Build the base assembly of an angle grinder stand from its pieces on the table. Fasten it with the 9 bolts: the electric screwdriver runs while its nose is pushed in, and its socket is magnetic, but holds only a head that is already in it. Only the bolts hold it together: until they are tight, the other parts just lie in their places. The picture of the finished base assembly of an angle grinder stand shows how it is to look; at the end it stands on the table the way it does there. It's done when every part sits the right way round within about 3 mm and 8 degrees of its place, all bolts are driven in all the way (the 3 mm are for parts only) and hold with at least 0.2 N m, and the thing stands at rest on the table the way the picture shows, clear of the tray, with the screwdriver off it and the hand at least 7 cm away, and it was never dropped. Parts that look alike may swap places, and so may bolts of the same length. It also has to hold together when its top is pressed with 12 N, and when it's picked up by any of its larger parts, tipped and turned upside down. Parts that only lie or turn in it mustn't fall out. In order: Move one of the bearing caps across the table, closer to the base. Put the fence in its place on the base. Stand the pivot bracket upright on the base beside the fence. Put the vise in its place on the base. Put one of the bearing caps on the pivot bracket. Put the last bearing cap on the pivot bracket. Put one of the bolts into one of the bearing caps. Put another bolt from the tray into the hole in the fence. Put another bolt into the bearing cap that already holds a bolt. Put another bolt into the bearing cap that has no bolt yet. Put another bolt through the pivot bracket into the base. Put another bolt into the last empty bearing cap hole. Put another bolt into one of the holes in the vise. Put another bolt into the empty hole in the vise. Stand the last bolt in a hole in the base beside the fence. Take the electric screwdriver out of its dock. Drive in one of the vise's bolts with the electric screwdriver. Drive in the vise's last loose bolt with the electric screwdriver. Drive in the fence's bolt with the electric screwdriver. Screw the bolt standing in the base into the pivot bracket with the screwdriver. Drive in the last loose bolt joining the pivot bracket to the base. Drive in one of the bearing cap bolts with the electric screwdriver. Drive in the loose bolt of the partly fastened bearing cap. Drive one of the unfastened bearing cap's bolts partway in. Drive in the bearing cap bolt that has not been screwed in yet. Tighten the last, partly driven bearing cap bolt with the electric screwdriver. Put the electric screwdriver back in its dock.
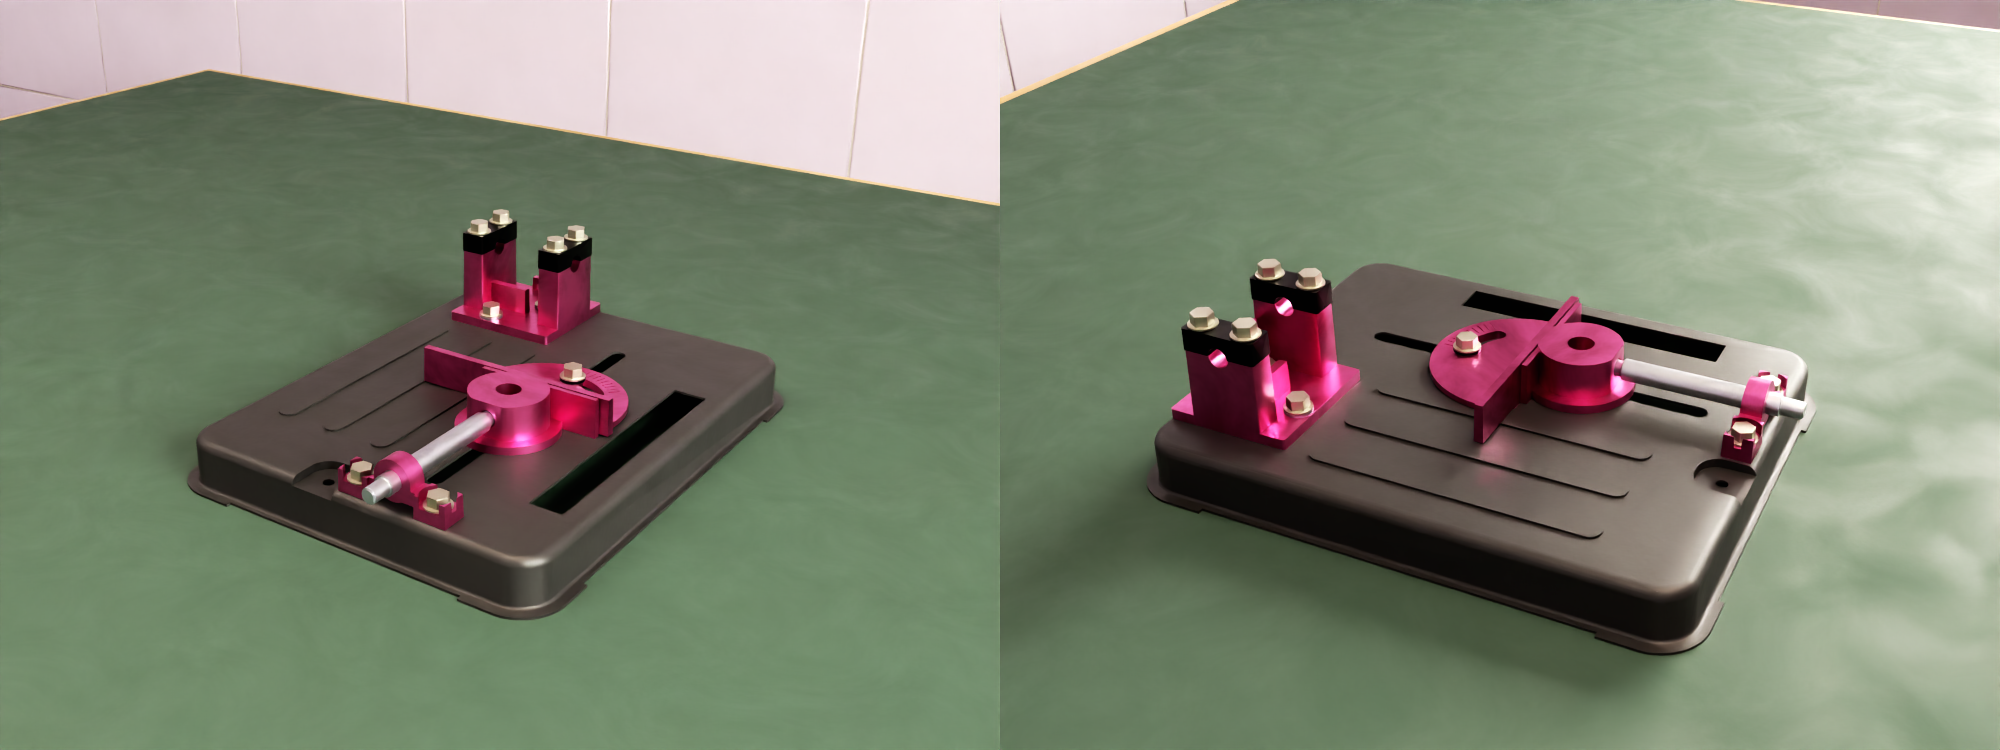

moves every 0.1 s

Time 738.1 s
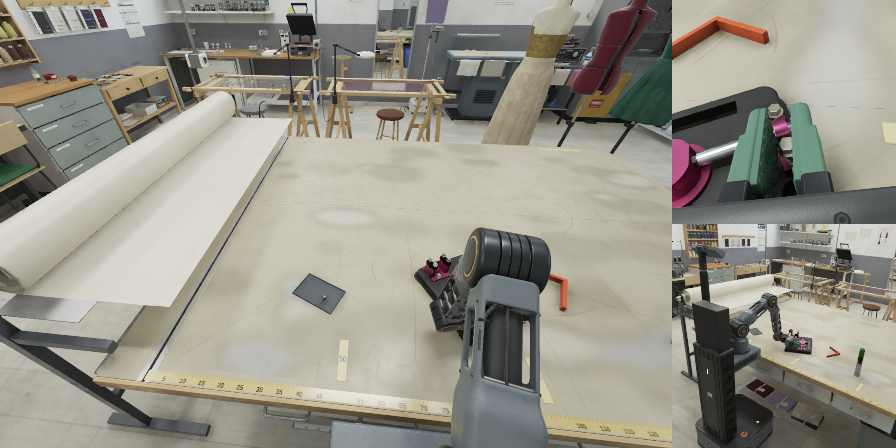C539 R621668352597521511512497401013e565577320

hold
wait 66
R500500501500500501500
R501501501499500503500
R501501500499500503500
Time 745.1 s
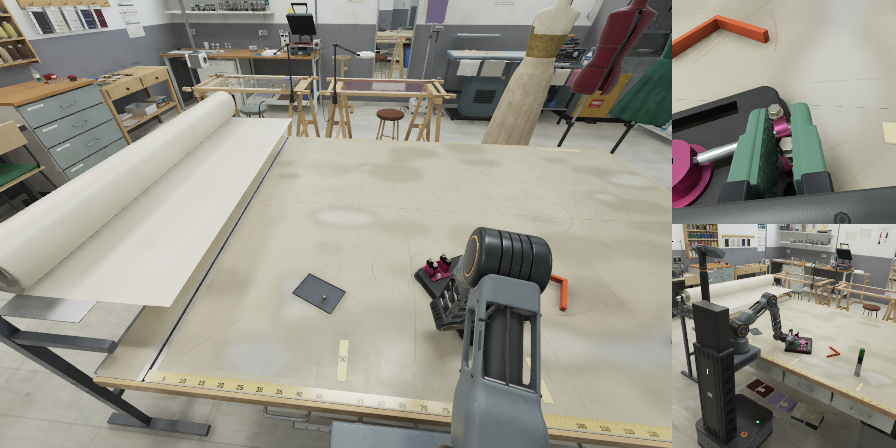C539 R622668352597523511512496401013e565576320

R501501500499500502500
R500501500
R500501500
R500501499
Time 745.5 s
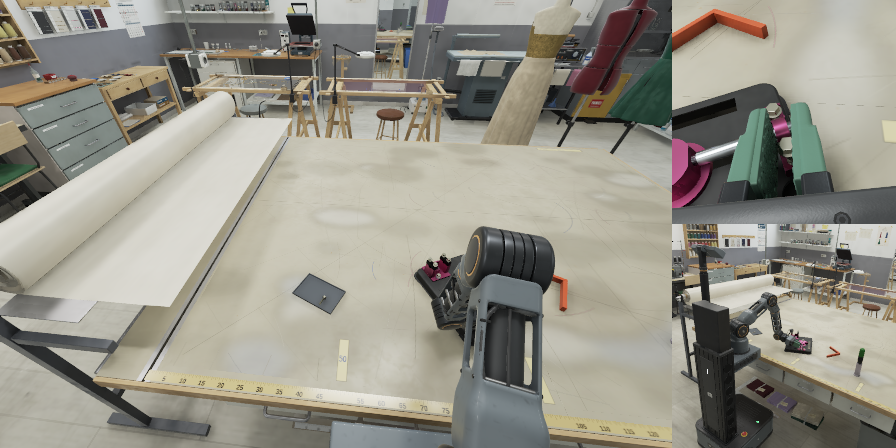C539 R622668352596525511512496401013e565576319

hold
R501502500
R501502501
R500502501
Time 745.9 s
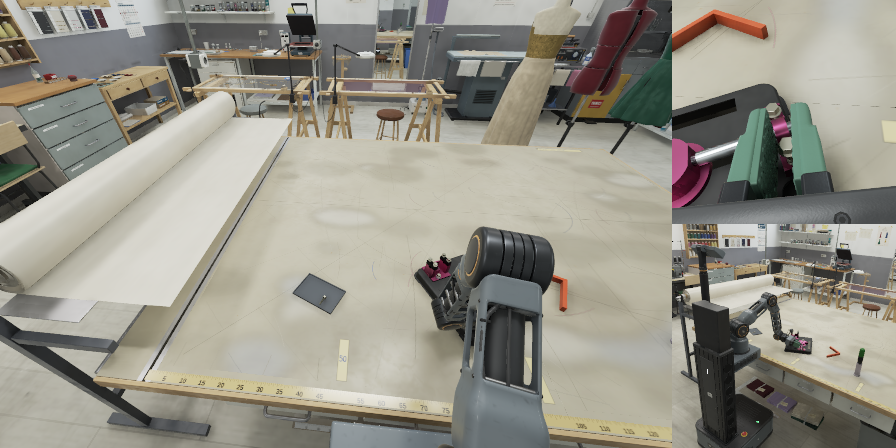C539 R622668352596525511512496401013e565576320

R499502501
R499501500
hold
R500501499
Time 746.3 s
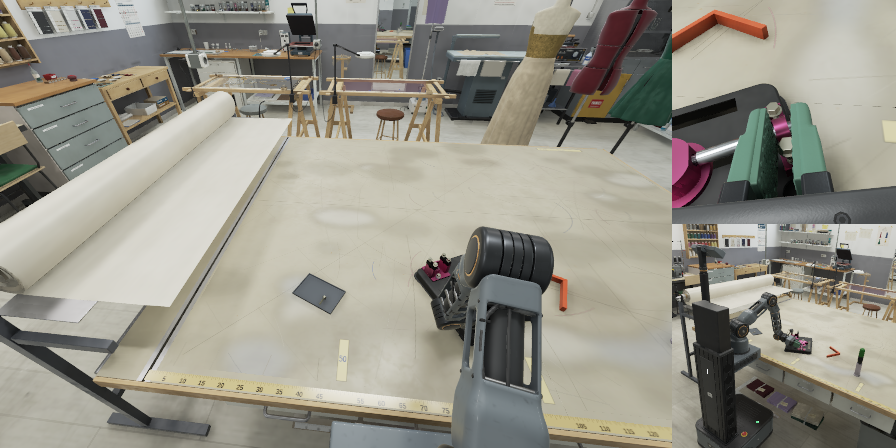C539 R622668352596525511512496401013e565576320

hold
hold
hold
hold
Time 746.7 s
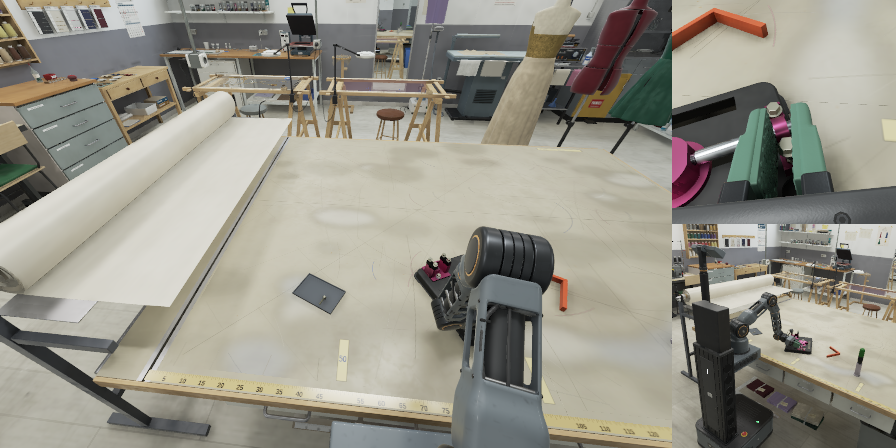C539 R622668352596525511512496401013e565576319

hold
R500500501
hold
R500500500
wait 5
R500501500
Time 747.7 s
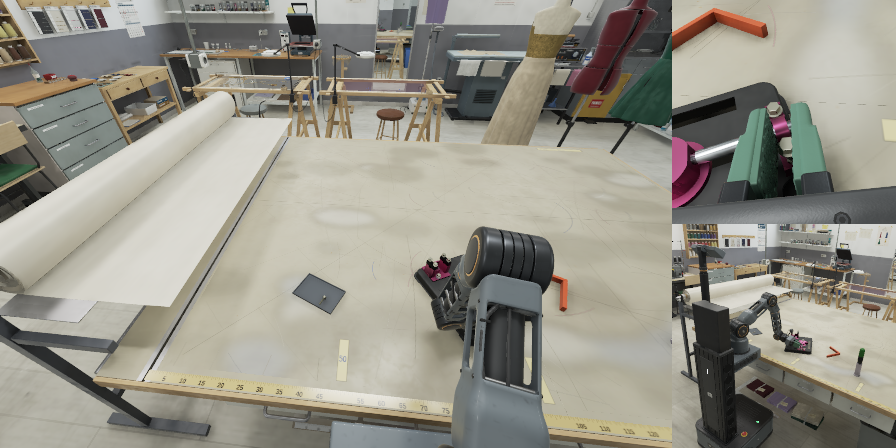C539 R622668352596525511512496401013e565576320

hold
R501501500
R500501500
R500502499
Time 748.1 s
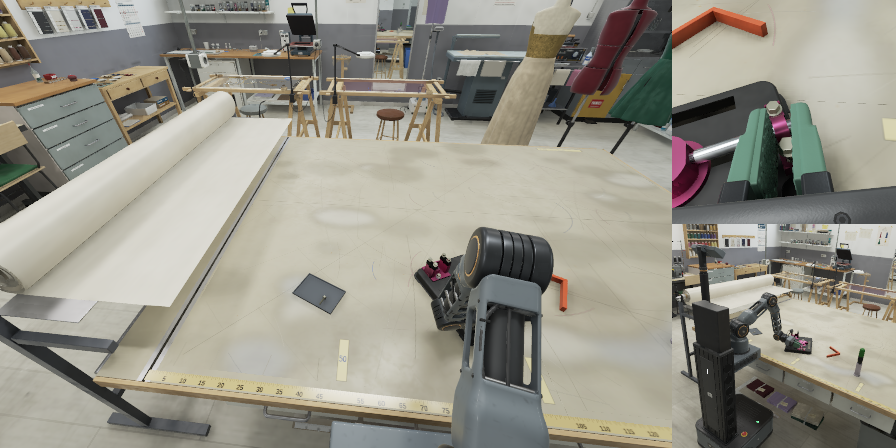C539 R622669352596525511512496401013e565576320

hold
R501501500
R501501501
hold
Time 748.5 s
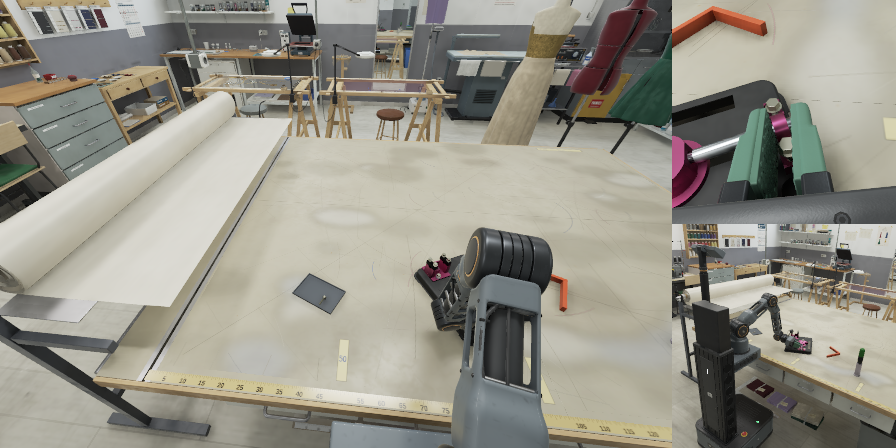C539 R622669352596525511512496401013e565577320

R500501501
R499501501
R499501500
R499501499
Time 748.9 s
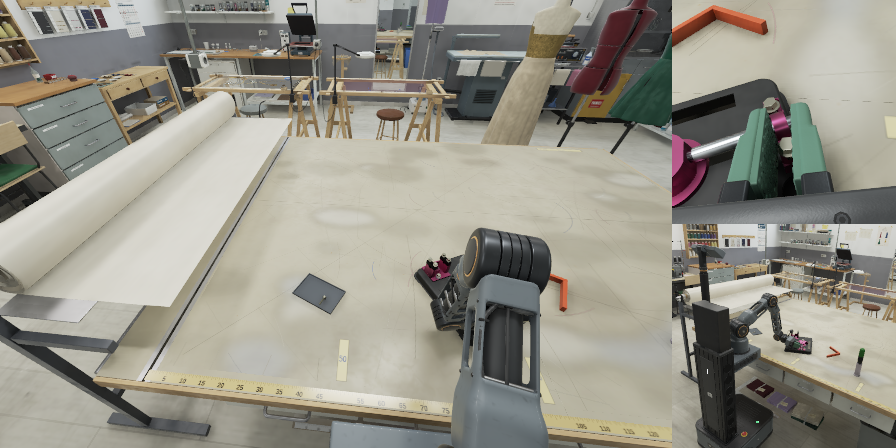C539 R622670352596525511512496401013e565577320

hold
R501502499
hold
R500501500
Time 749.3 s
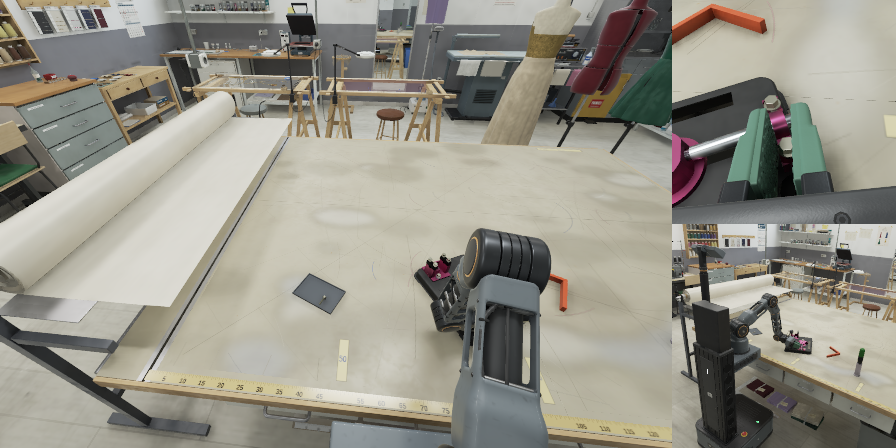C539 R622670352596525511512496401013e565577320

hold
R500500501
hold
hold
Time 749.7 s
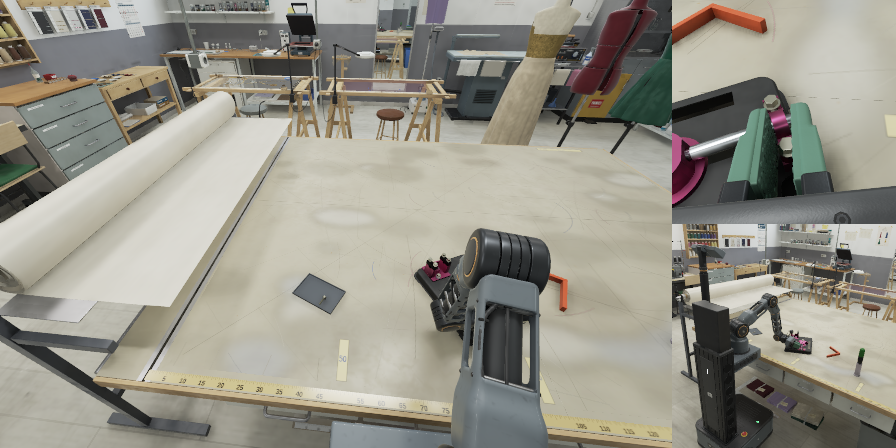C539 R622670352596525511512496401013e565578321

hold
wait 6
R500500500500500500515
R500500500500500500510
hold
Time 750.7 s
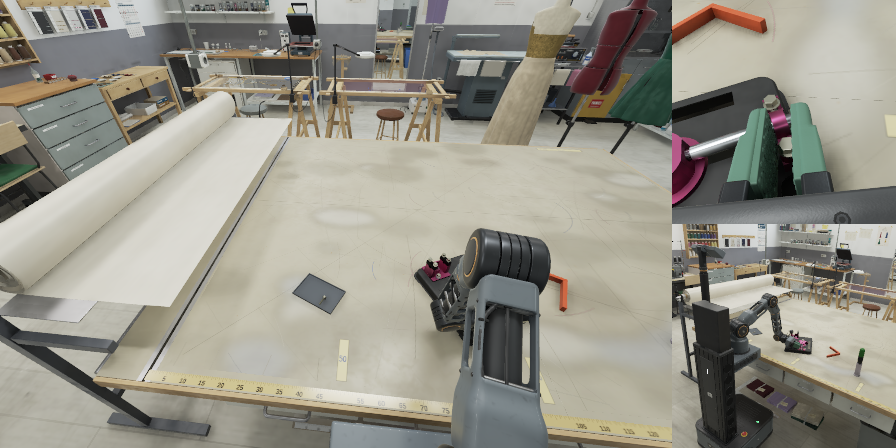C539 R622670352596525511512496401013e565578321

hold
hold
hold
hold
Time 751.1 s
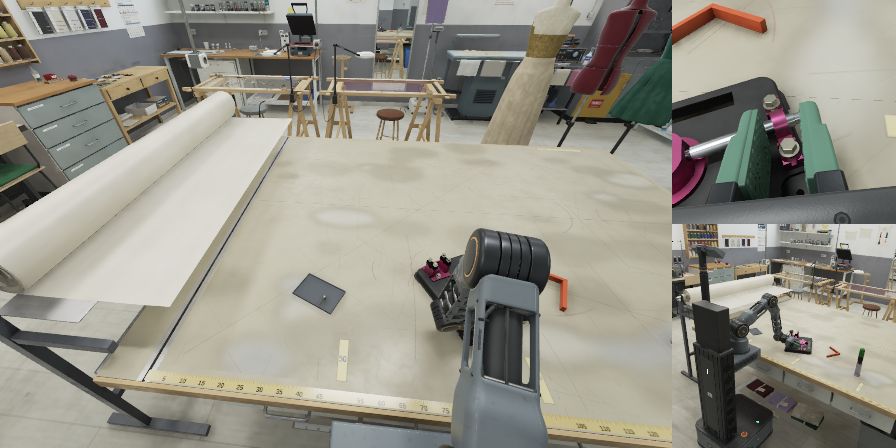C539 R622670352596525511512496401023e565578321

R500495500
R500487500
R500487500
hold
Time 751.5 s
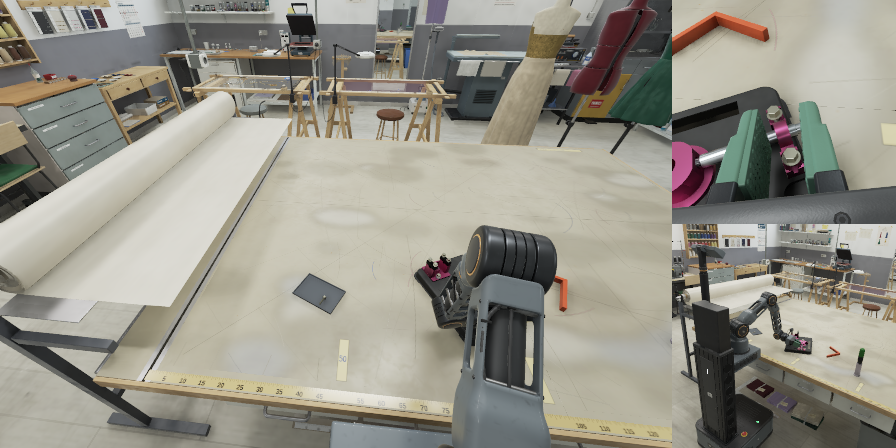C539 R622666353596525511512496401023e565574319

hold
hold
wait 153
R498500500501501500496
R490500501503503500500
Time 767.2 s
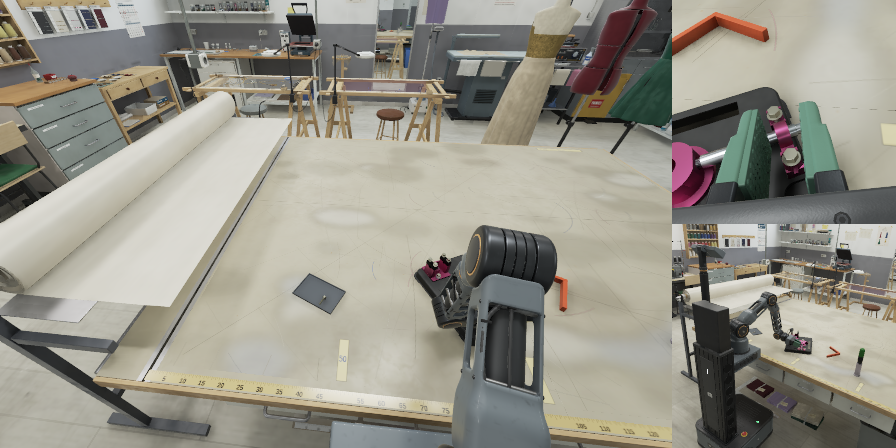C539 R622666352596525510512496401023e564574319

R481500502506506501500
R472500504509509501506
R466500506512511501500
R463500506513513501500
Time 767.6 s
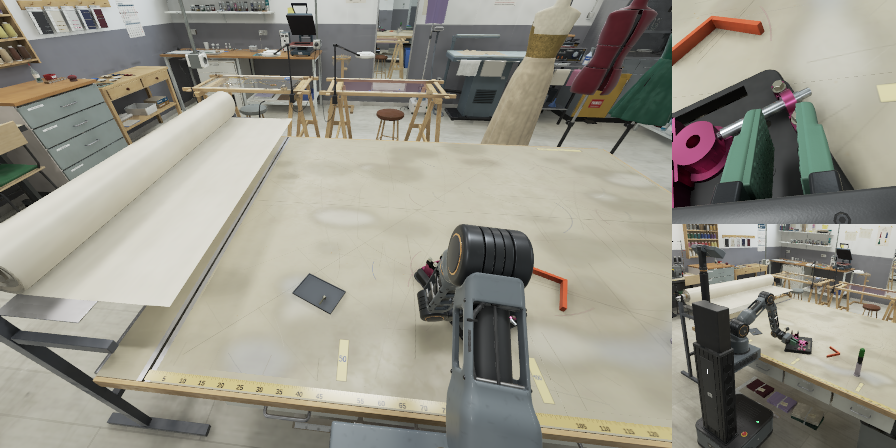C539 R611666354597525502500509400019e557575321

R463500505513513501500
R465501505513513501500
R466502505513514502500
R468501505513514502500
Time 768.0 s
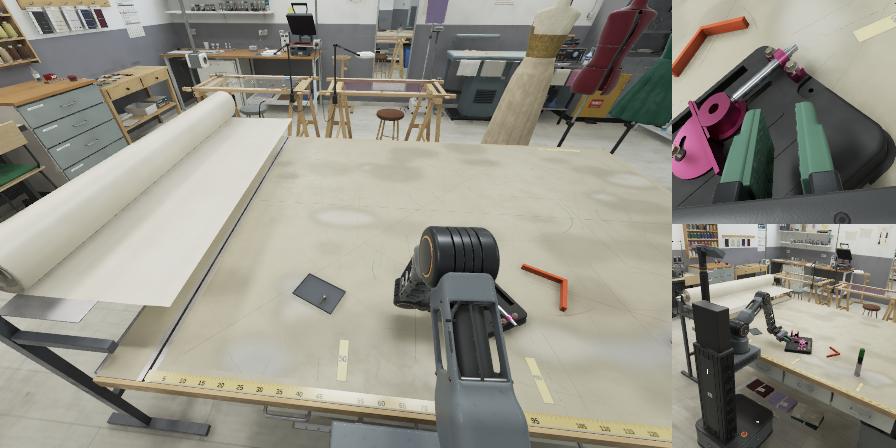C539 R596667356595528489481527406019e547577323

R469501504512514502500
R470501504512514503500
R471500505512514504500
R470500505512514504500
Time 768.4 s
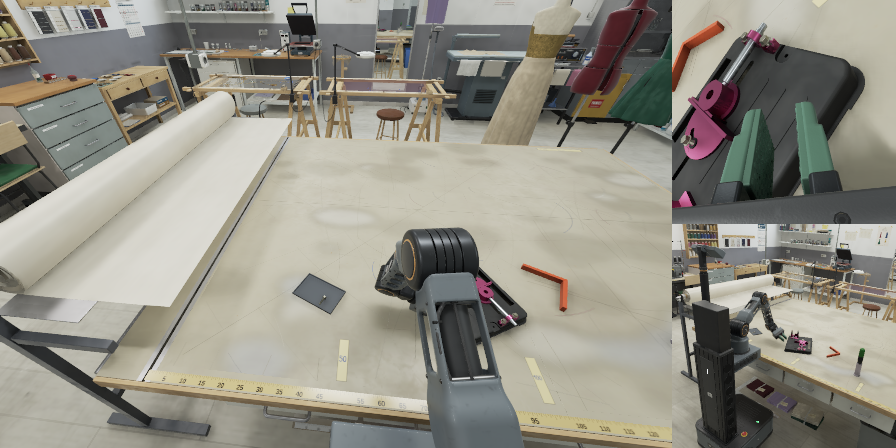C539 R583667358590535475461542418019e541579324

R469501504511514504500
R470501504510515505500
R471502505510515505500
R471502505510515505500
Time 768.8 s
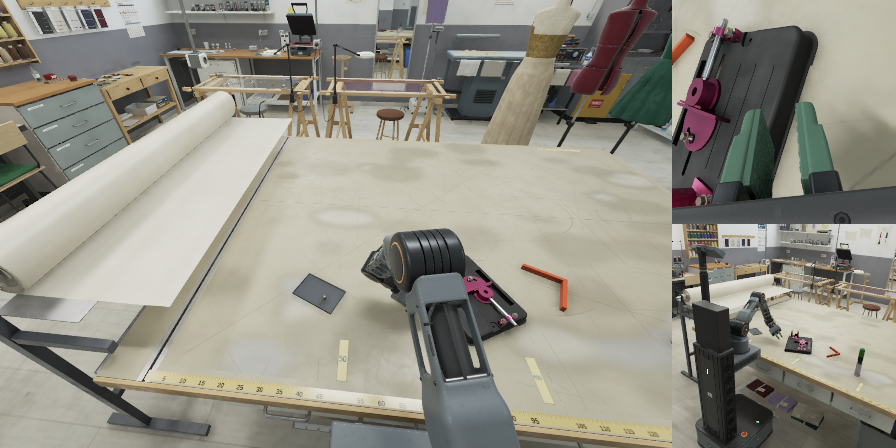C539 R572667360583544465445550433019e536580324

R471503505509515506500
R471502505508516507500
R471502504508516507500
R470502504507516507500
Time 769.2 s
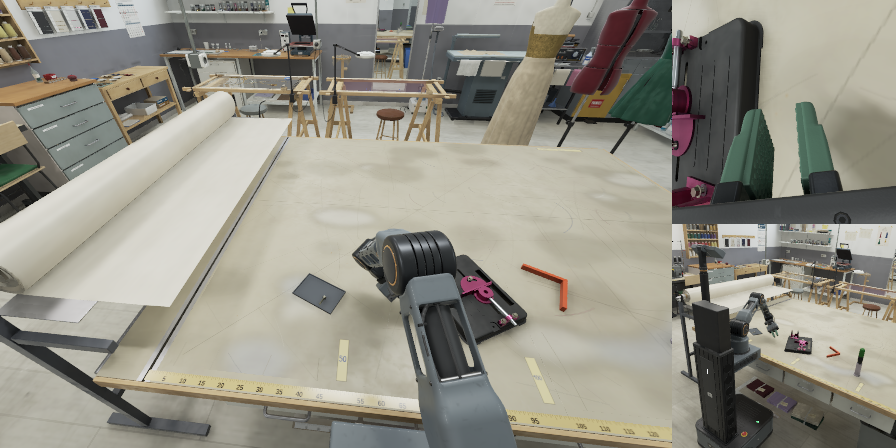C539 R559668362569555454428552454019e534582325

R471502504506516507500
R471502505506516507500
R470502505505516508500
R468502505504516509500
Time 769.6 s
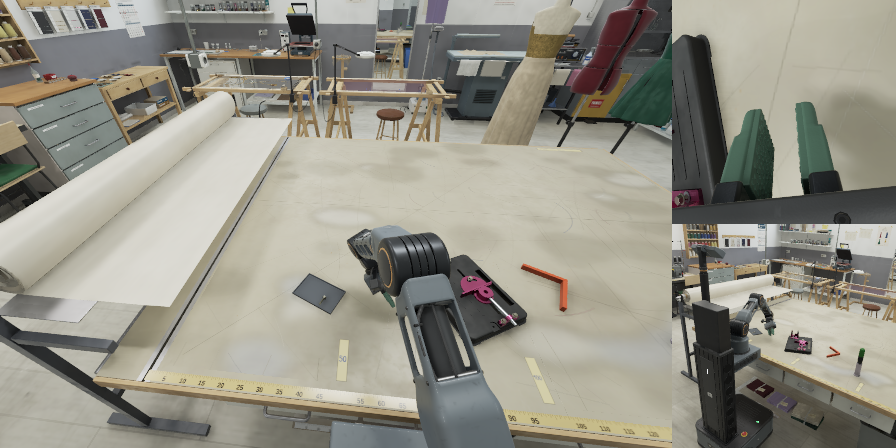C539 R545669364549567445414546480019e532584326

R467502506503517509500
R467501506502517509500
R467500506501516509500
R467500505501516510500
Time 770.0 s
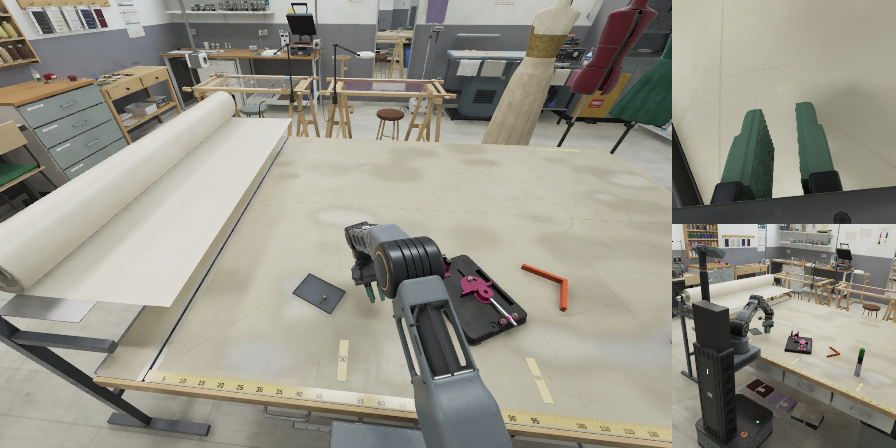C539 R533669366529573439407537500019e531587327

R467500505500516510500
R466500505499516510500
R465500506497516510500
R464501506496515511500
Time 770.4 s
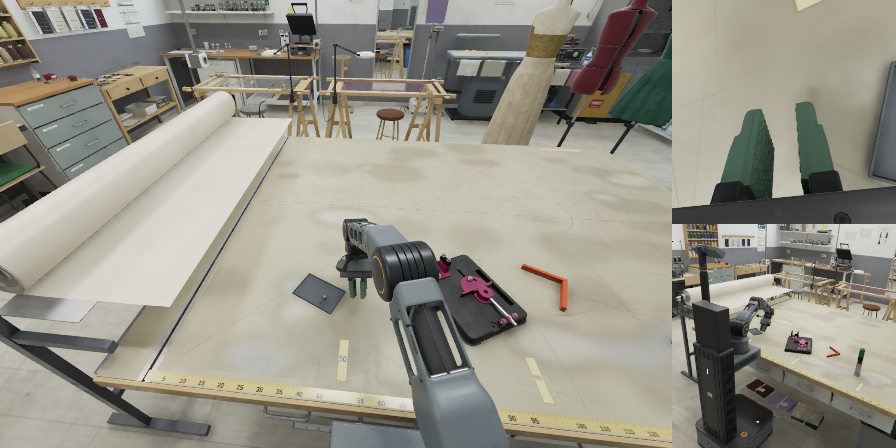C539 R518669369504575434405523522019e530592329

R465502506496514512500
R464502506496514512500
R464500506495514512500
R465501506494514512500
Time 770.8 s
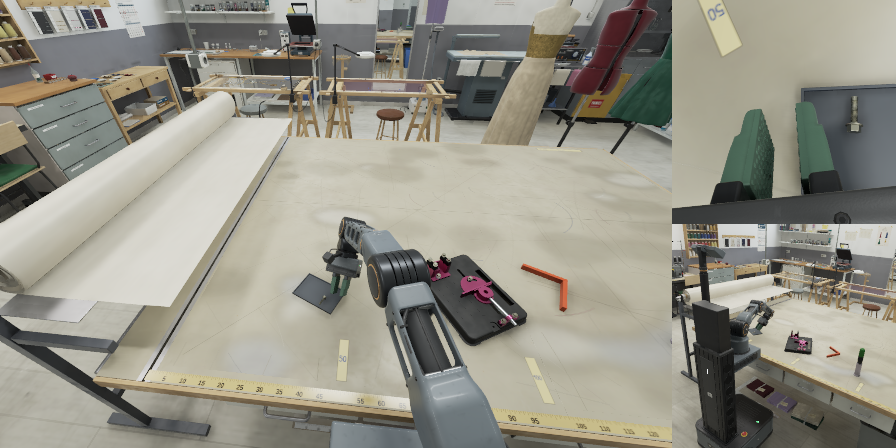C539 R501669372475569432410509542019e529599331

R469503505494512512500
R476508504495508509500
R484510503496505506500
R492508501
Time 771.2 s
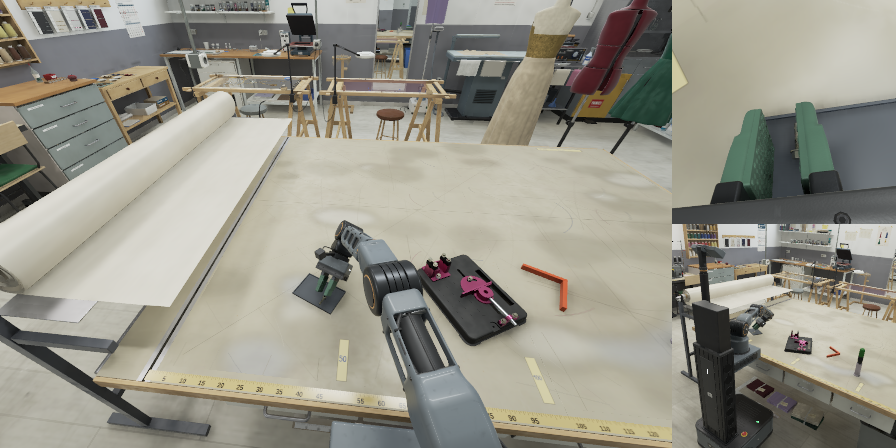C539 R491672373458559431415501553019e528609332

hold
hold
hold
hold
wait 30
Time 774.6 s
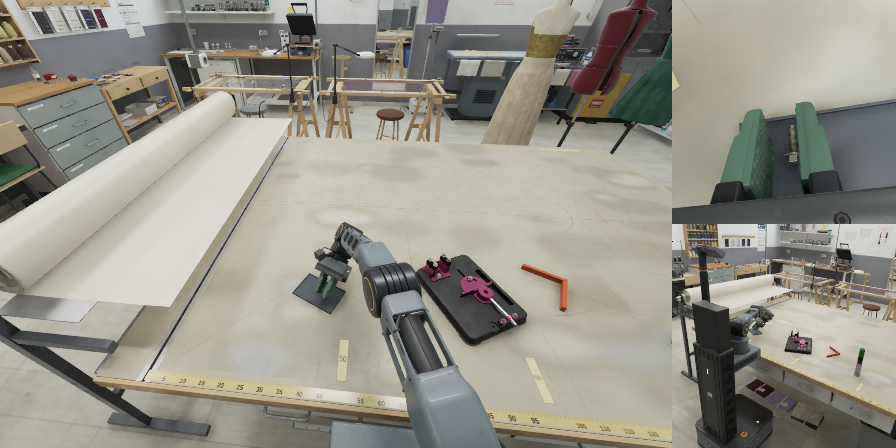C539 R490673373457558431415500553019e528610332

R500504502500502500500
R500508503500505500500
R501512503
R501512501500502500500
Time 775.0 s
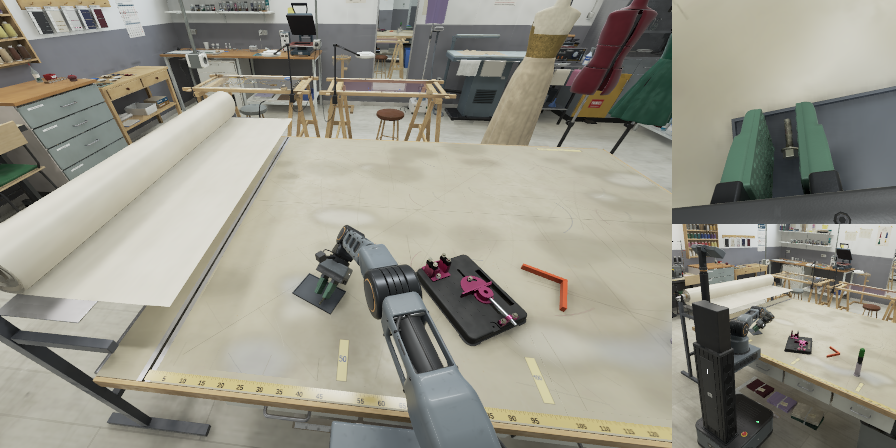C539 R490676374454558433418500557019e529611332

R500511500
R500508500
R500504500
hold
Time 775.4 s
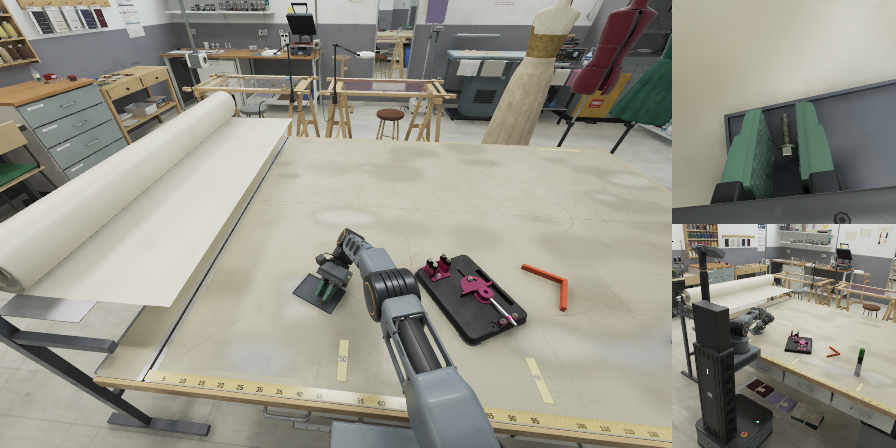C539 R490679374454558433418501557019e529614332

hold
R500500500
hold
hold
hold
hold
R500500500500500500488
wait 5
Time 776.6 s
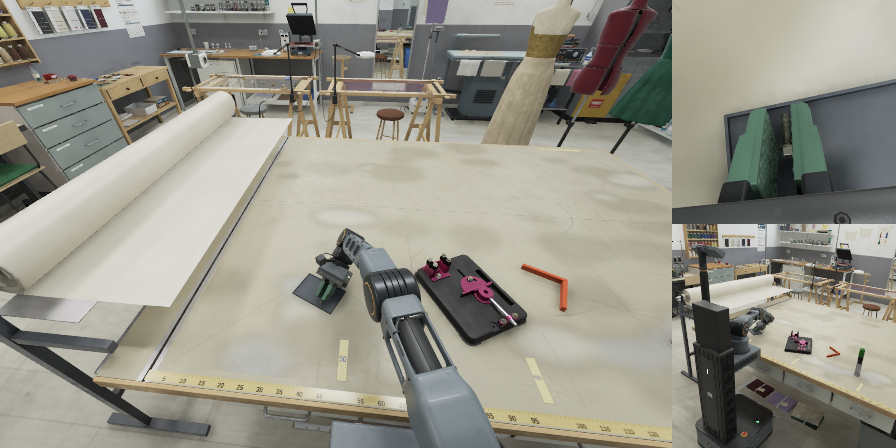C539 R490679374454558433418500557014e529614333

hold
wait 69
R500495500
R500488500
R501477500
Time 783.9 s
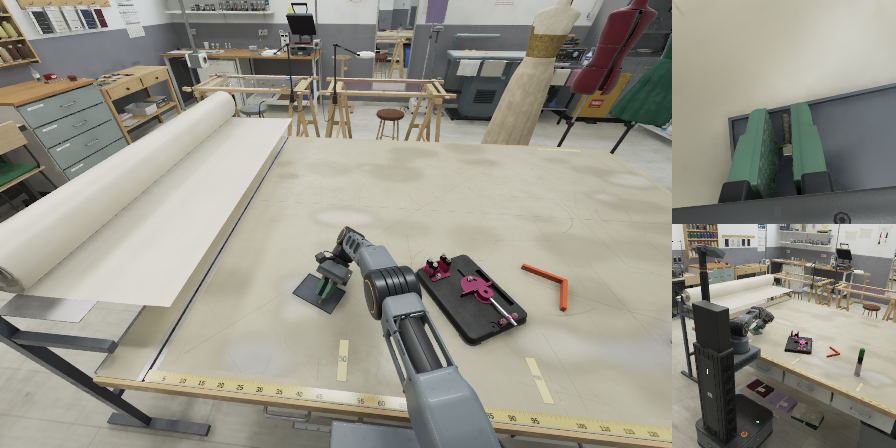C539 R490676374454558433418500557013e529612332

R503469501500501500500
R512465503500506497500
R522466506499512494500
R530473507499515492500
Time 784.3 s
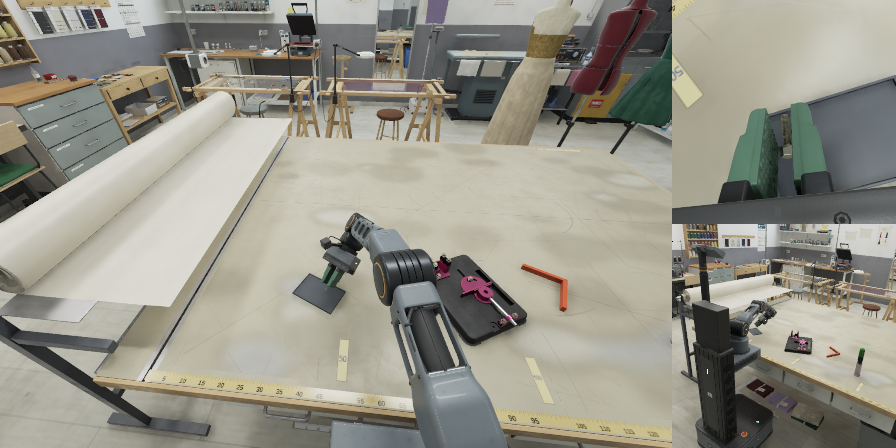C539 R496662376450561439425505566013e532598331

R532482508499516492500
R532488508499516492500
R531490508499516491500
R531491507499516491500
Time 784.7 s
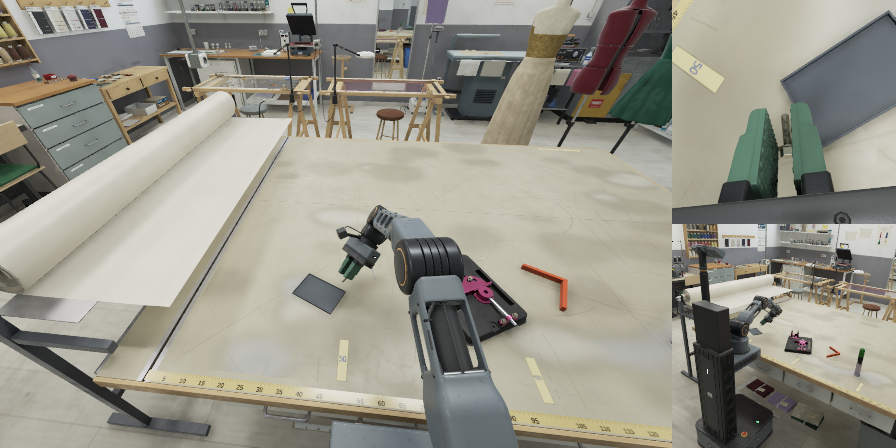C539 R508657379445566449441513580013e540588328

R532492507499517491500
R533494507499517491500
R533495508499516491500
R533495508499516492500
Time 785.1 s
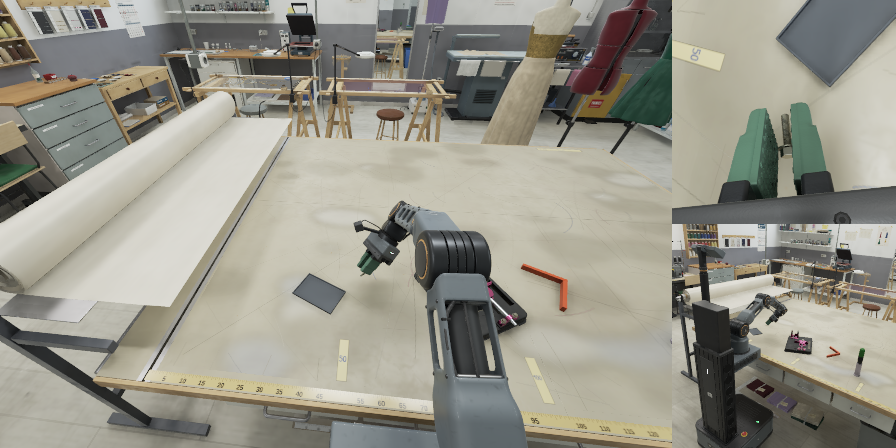C539 R523654382443573463468521592013e547581325

R533495507499516492500
R533496507499517491500
R533497508499517491500
R533497508500516491500
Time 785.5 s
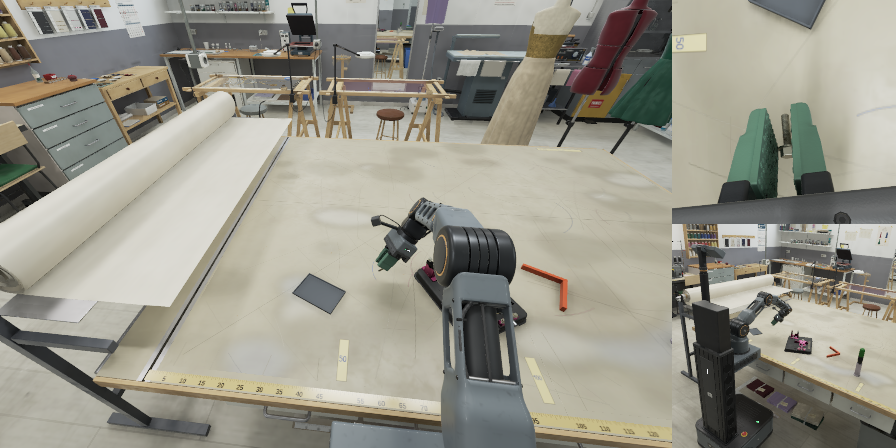C539 R537653385444579476494525597013e554577323

R534498508500516491500
R534498508499517491500
R534499508499517491500
R534499507499516491500
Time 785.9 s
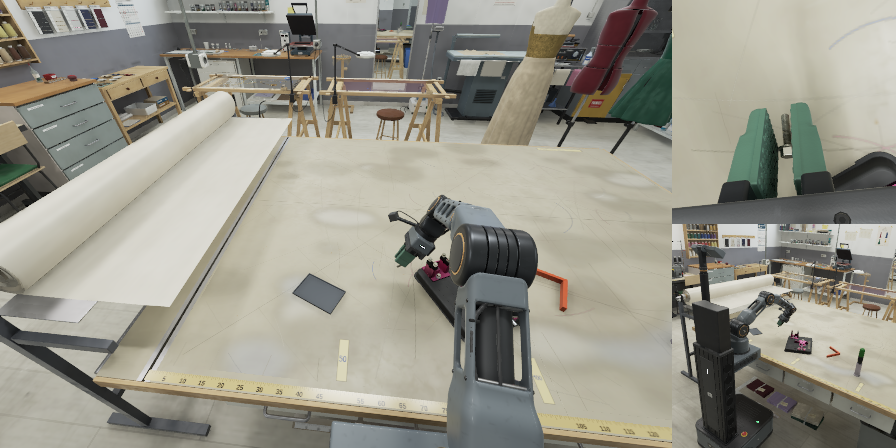C539 R551652388450586487520526595013e559574320

R533498507499516491500
R533499507499517491500
R533500507499517491500
R533501507499516491500
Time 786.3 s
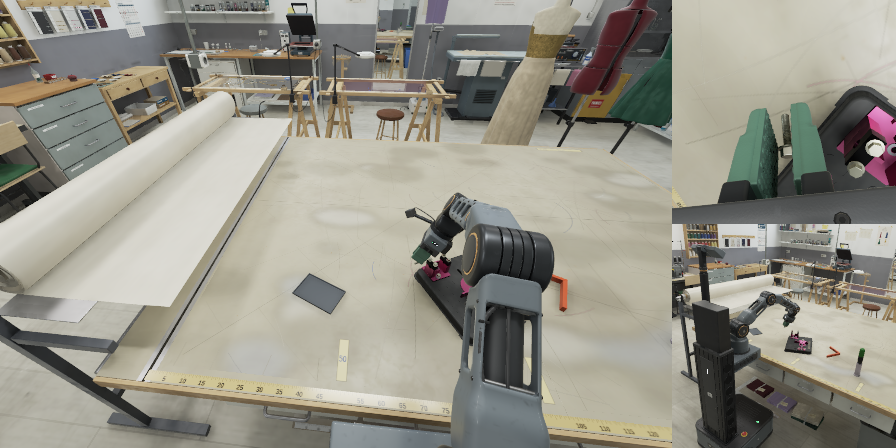C539 R565652391460592497545523586013e563573318

R535502507500516491500
R535502507500516491500
R535501507499517492500
R535502508499517491500
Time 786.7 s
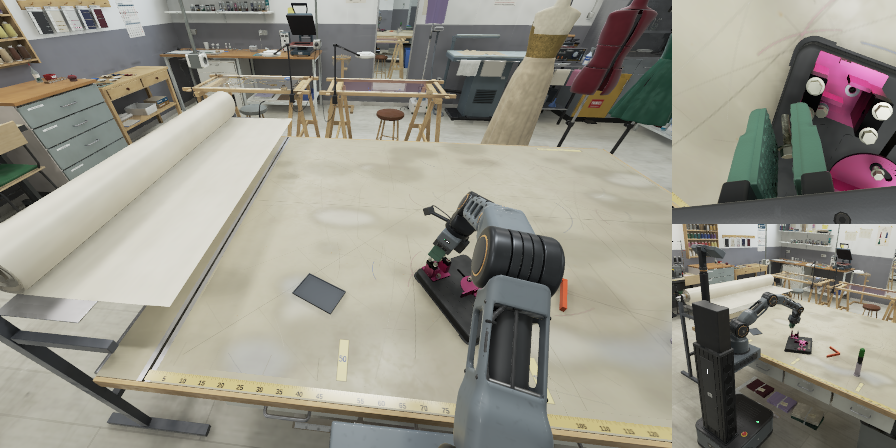C539 R580653394471596504567517572013e567574318

R536503508499517491500
R536505506499516491500
R536506505499516491500
R536508505499516491500
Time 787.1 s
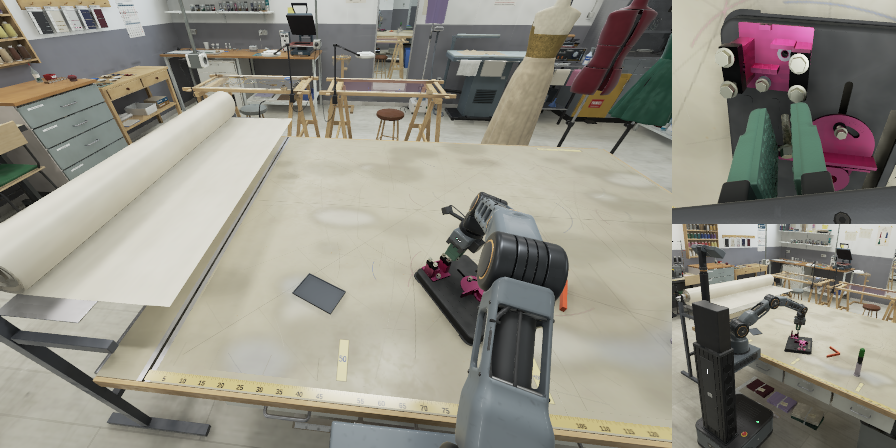C539 R595655397485599507584509554013e571578319

R535511505500516491500
R531521505500515492500
R524530504500512494500
R514534504499507496500
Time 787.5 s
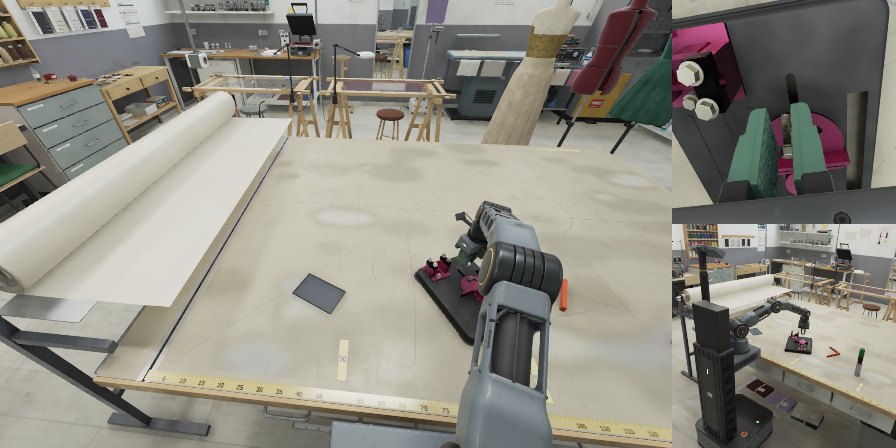C539 R607664399496600508593500537013e575586321

R506530502
R501519501
hold
R499501500
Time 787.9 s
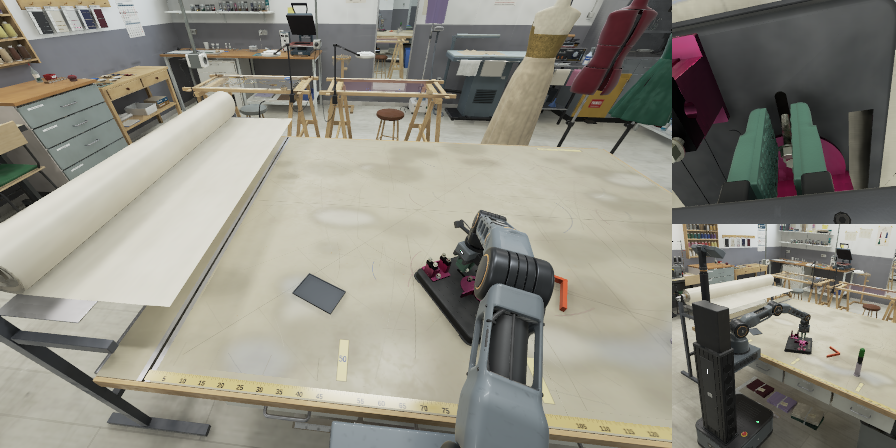C539 R607671399497600508593500536013e576591323

hold
hold
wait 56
R500503501
R499508503500501499500
